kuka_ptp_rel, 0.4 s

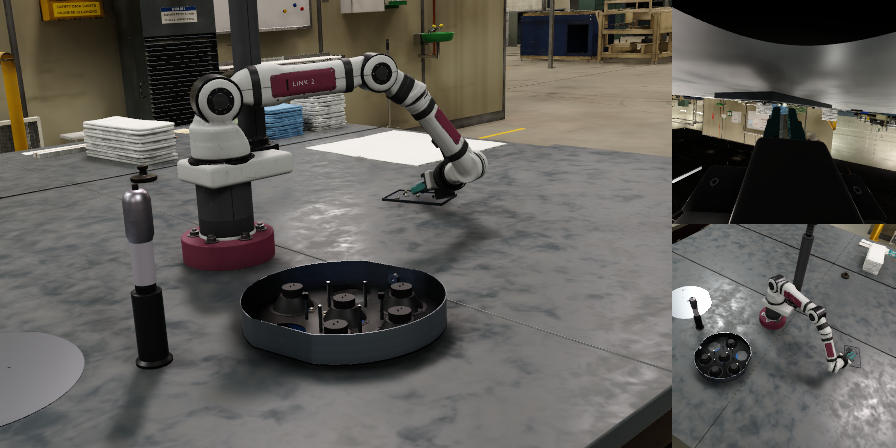R joints -67 79 62 49 88 15, -19 540 24, -87 32 -38, -35 -94 0, 10. Camera 1169 -741 435, -73 63 -27, 66 75 -5

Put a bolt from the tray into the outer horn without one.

PTP_REL {A1 0.05, A2 1.04, A3 -0.90, A4 0.00, A5 -0.01, A6 -0.14}
